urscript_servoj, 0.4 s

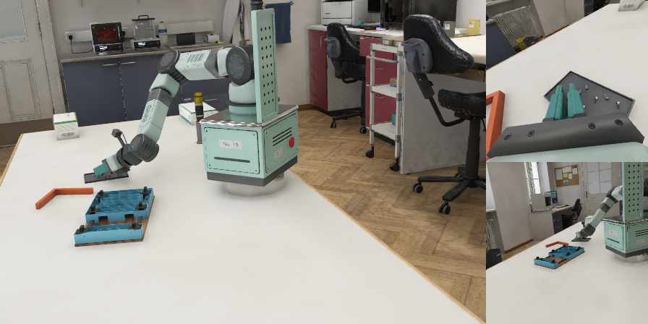R joints 20 91 44 114 2 -81 131, 536 117 793, 91 4 -42, 5 -100 0, 11. Camera -783 1411 1347, 48 -83 -30, -87 -48 -6
servoj([0.3494, 1.5812, 0.7717, 1.9824, 0.0384, -1.4135, 2.2871])
rq_move(225)

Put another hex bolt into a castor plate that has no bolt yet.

servoj([0.3365, 1.6031, 0.7696, 1.9520, 0.0372, -1.4133, 2.2896])
